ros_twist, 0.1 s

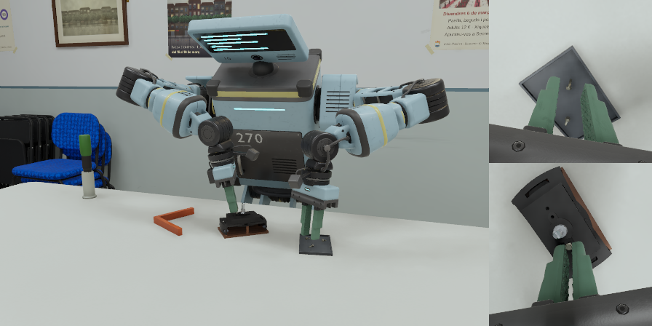R 462 15 70, -6 21 -98, 96 27 0, 6. L 511 229 44, 7 -6 -100, -61 -79 0, 24. Base. Camera 1408 363 397, -93 -31 -20, -32 95 0

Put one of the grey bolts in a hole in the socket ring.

right_twist: {linear: {x: -0.003, y: 0.000, z: -0.005}, angular: {x: -0.01, y: 0.04, z: 0.00}}
right_gripper: {position: 0.003}
left_twist: {linear: {x: 0.000, y: 0.000, z: 0.000}, angular: {x: 0.00, y: 0.00, z: 0.00}}
left_gripper: {position: 0.024}
cmd_vel: {linear: {x: 0.000, y: 0.000}, angular: {z: 0.00}}
